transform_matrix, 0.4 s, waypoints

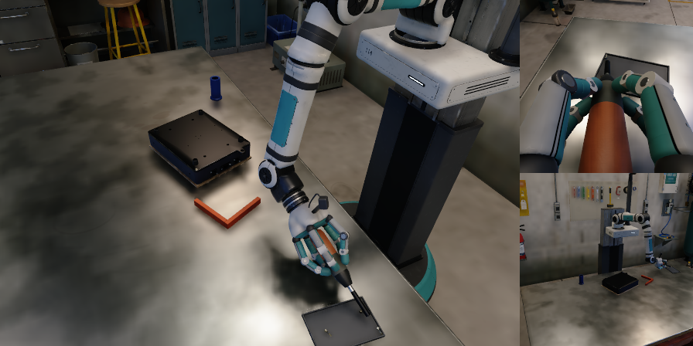R 489 343 70, -15 89 -42, 64 -24 -73, 30, tips 0 -22 146, 22 -6 146, 14 20 146, -13 20 147, -22 -6 146. Base. Camera 874 729 773, -34 -68 -65, -90 43 2
matrix: 0.755 0.638 -0.153 0.489 0.380 -0.236 0.894 0.343 0.534 -0.733 -0.420 0.070; gripper: 0.030; thumb: 0.000 -0.022 0.146; index: 0.022 -0.006 0.146; middle: 0.014 0.020 0.146; ring: -0.013 0.020 0.147; little: -0.022 -0.006 0.146
base: 0.000 0.000 0.000

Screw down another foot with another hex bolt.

matrix: 0.750 0.642 -0.159 0.488 0.393 -0.239 0.888 0.346 0.532 -0.728 -0.432 0.068; gripper: 0.016; thumb: -0.002 -0.005 0.137; index: -0.003 0.004 0.131; middle: -0.008 -0.005 0.124; ring: 0.009 -0.010 0.121; little: 0.009 0.007 0.124
